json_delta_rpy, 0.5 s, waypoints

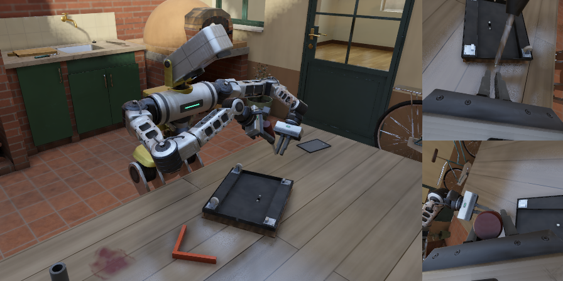R 406 135 233, 25 74 -62, 62 -62 -49, 35. L 383 242 113, 12 -68 -73, -98 -19 2, 11. Base. Camera 1088 -811 748, -66 62 -43, 68 73 1

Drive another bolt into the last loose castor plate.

{"right": {"position": {"x": -6.5, "y": -79.7, "z": 4.4}, "rotation": {"roll": -9.2, "pitch": -3.3, "yaw": 3.1}, "grip": 0.23}, "left": {"position": {"x": -5.3, "y": 115.1, "z": -20.2}, "rotation": {"roll": 12.1, "pitch": 16.1, "yaw": 24.2}, "grip": 0.12}}
